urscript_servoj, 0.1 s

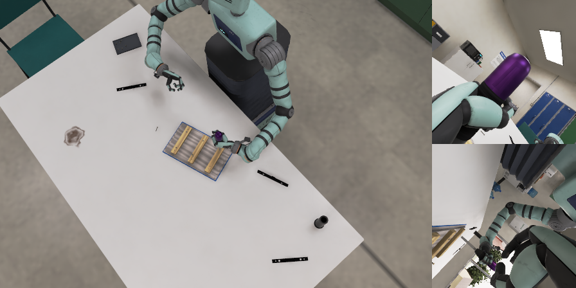R joints 39 44 -41 104 -65 52 4, 448 -7 162, 54 83 -13, -84 54 0, 2, tips 15 29 90, 15 51 91, 5 36 62. L joints 11 34 14 90 155 -84 30, 448 286 196, -19 -97 14, -98 17 -12, 0, tips 31 -53 87, 16 -28 62, 5 -27 61. Torso joints 220. Base. Camera 833 875 1909, -19 -29 -94, -76 65 -5
servoj([0.6837, 0.7704, -0.7228, 1.8224, -1.1314, 0.9110, 0.0753]) # right
rq_move(247) # right
set_thumb([0.015, 0.029, 0.090]) # right
set_index([0.015, 0.051, 0.091]) # right
set_middle([0.005, 0.036, 0.062]) # right
servoj([0.1891, 0.5966, 0.2445, 1.5700, 2.7013, -1.4656, 0.5203]) # left
rq_move(255) # left
set_thumb([0.031, -0.053, 0.087]) # left
set_index([0.016, -0.028, 0.062]) # left
set_middle([0.005, -0.027, 0.061]) # left
set_torso([0.220])
set_base([0.000, 0.000, 0.0000])

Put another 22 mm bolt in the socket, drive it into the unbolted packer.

servoj([0.6828, 0.7707, -0.7224, 1.8229, -1.1311, 0.9111, 0.0746]) # right
rq_move(249) # right
servoj([0.1877, 0.5985, 0.2446, 1.5727, 2.6983, -1.4657, 0.5195]) # left
set_thumb([0.029, -0.064, 0.080]) # left
set_index([0.018, -0.038, 0.042]) # left
set_middle([0.004, -0.038, 0.047]) # left
set_base([0.000, 0.000, -0.0001])
